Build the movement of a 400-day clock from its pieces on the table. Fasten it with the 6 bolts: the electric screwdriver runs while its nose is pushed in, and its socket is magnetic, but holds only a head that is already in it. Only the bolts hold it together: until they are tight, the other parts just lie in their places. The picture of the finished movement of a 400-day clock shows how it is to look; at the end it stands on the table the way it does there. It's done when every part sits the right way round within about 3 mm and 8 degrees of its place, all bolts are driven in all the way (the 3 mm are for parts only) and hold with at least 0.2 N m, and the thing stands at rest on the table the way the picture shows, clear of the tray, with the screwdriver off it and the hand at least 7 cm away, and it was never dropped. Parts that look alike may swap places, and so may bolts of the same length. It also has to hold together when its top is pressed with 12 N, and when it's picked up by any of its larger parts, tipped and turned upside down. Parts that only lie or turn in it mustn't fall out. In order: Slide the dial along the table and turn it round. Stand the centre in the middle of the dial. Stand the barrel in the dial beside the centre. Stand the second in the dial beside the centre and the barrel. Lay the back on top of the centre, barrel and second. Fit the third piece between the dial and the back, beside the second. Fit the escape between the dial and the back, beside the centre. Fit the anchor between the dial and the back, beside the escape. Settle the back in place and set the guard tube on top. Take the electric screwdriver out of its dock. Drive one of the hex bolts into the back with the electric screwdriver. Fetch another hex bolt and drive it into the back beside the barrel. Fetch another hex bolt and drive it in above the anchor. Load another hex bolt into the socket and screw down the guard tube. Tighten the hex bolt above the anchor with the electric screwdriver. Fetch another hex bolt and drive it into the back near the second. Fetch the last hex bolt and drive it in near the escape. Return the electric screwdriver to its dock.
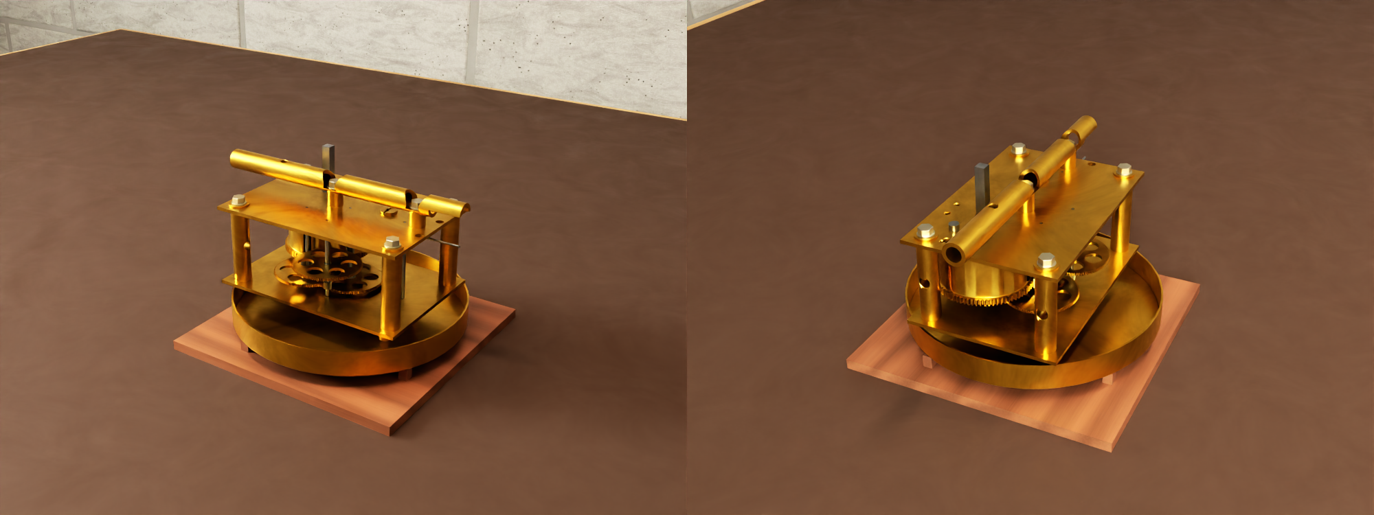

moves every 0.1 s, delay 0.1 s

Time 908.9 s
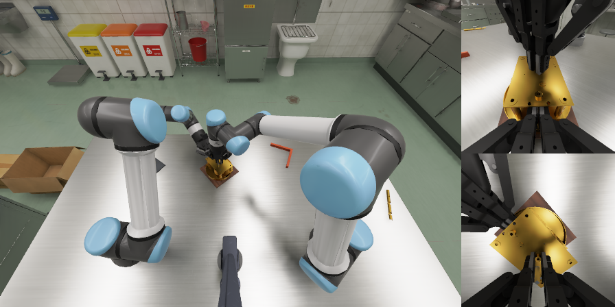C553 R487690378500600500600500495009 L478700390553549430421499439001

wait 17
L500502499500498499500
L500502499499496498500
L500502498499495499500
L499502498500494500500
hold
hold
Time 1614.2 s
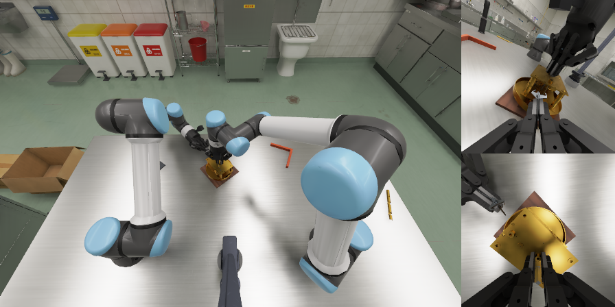C553 R488690377501600501600499491008 L471700400569513429441454434001

hold
hold
hold
hold
hold
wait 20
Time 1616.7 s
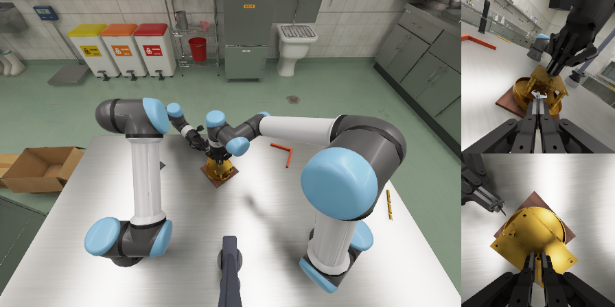C553 R488690377501600501600499491008 L471700400569513429441454434001

hold
hold
hold
hold
hold
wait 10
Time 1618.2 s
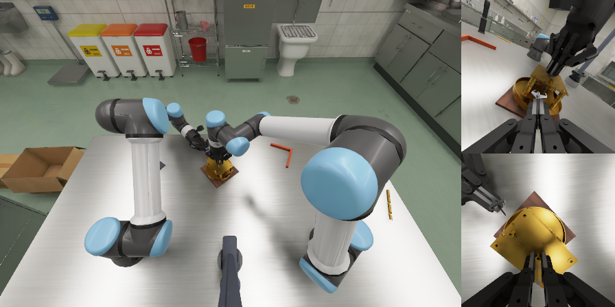C553 R488690377501600501600499491008 L471700400569513429441454434001

hold
hold
hold
hold
hold
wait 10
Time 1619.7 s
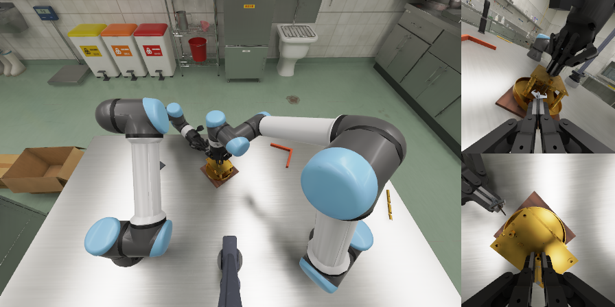C553 R488690377501600501600499491008 L471700400569513429441454434001

hold
hold
hold
hold
hold
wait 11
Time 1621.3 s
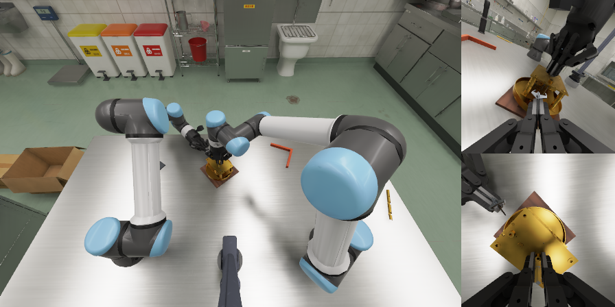C553 R488690377501600501600499491008 L471700400569513429441454434001

hold
hold
hold
hold
hold
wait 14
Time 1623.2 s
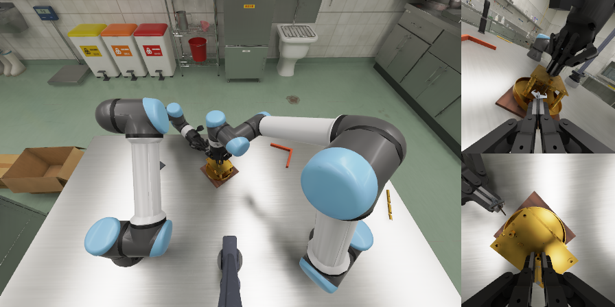C553 R488690377501600501600499491008 L471700400569513429441454434001

hold
hold
hold
hold
hold
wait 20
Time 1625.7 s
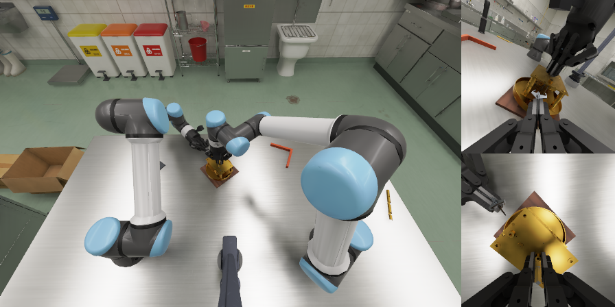C553 R488690377501600501600499491008 L471700400569513429441454434001

hold
hold
hold
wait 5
L501500498
R500501501 L504500495500500501500
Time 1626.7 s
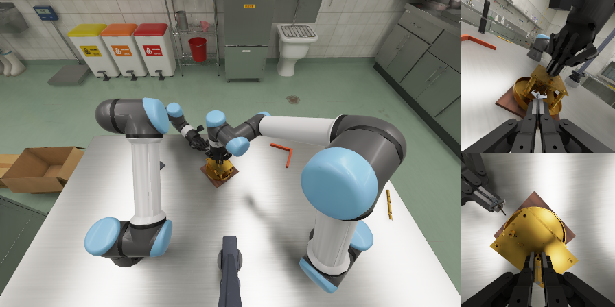C553 R488690377501600501600499491008 L471700400569513429441454434001

R500501501501500501500 L507500492501500502500
L508501490
L508501490
L508502490501500500500
L507501492502500499500
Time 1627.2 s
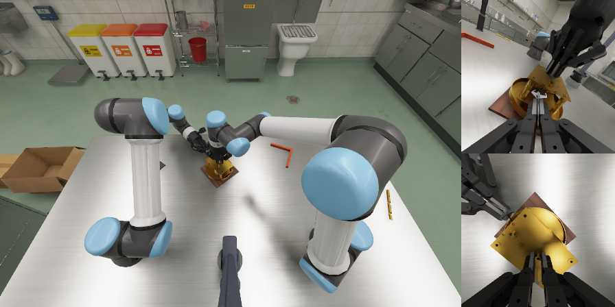C553 R488690377500600502600500491008 L474700396569514429442453434001

L506501494503500498500
L504500496504500498500
L502500498
L501500500501500500500
L500500500
